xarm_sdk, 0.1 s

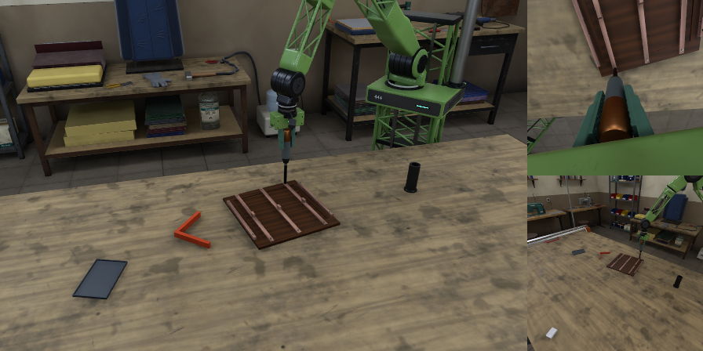R 839 -121 165, 1 0 -100, 88 -48 1, 30. Base. Camera 2019 680 874, -69 -53 -50, -60 80 -1
arm.set_servo_cartesian([839.1, -120.5, 164.8, 179.6, -0.2, 61.3])
arm.set_gripper_position(245)
base.move(0.0, 0.0, 0.0)

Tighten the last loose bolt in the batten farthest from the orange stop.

arm.set_servo_cartesian([839.5, -115.1, 163.6, 179.2, 1.4, 61.3])
arm.set_gripper_position(161)
